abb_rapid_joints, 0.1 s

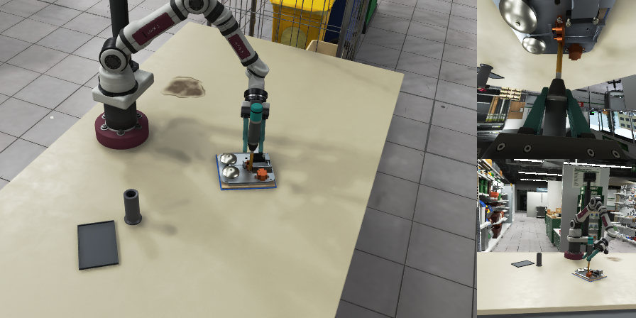R joints -21 45 100 -88 74 120, 459 -34 886, 28 -77 -57, 94 34 0, 33. Camera 786 -1160 1820, -24 73 -64, 93 36 7
MoveAbsJ [-21.4,45.5,99.8,-88.0,73.6,119.7], vmax, fine, tool0;
g_MoveTo 33.1;

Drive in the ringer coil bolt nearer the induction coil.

MoveAbsJ [-21.3,45.6,99.9,-88.0,73.4,119.9], vmax, fine, tool0;
g_MoveTo 0.0;
